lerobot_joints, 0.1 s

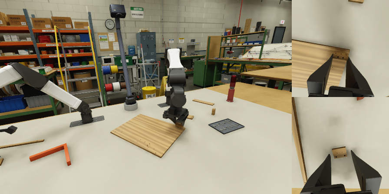R joints -59 41 71 68 90 18, 278 -636 781, 0 1 -100, 98 22 0, 60. L joints 28 27 90 62 90 -32, 382 155 797, 2 -1 -100, 86 50 1, 40. Camera 891 -222 1161, -88 34 -33, 38 93 -5
{"right_j1.pos": -59.1, "right_j2.pos": 41.2, "right_j3.pos": 71.3, "right_j4.pos": 67.8, "right_j5.pos": 89.8, "right_j6.pos": 18.3, "right_grip.pos": 80, "left_j1.pos": 28.1, "left_j2.pos": 27.1, "left_j3.pos": 90.0, "left_j4.pos": 61.8, "left_j5.pos": 90.2, "left_j6.pos": -31.7, "left_grip.pos": 54}

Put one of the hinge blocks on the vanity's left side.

{"right_j1.pos": -59.1, "right_j2.pos": 41.1, "right_j3.pos": 73.2, "right_j4.pos": 65.9, "right_j5.pos": 89.9, "right_j6.pos": 18.3, "right_grip.pos": 80, "left_j1.pos": 28.1, "left_j2.pos": 27.2, "left_j3.pos": 90.2, "left_j4.pos": 61.4, "left_j5.pos": 90.2, "left_j6.pos": -31.7, "left_grip.pos": 47}
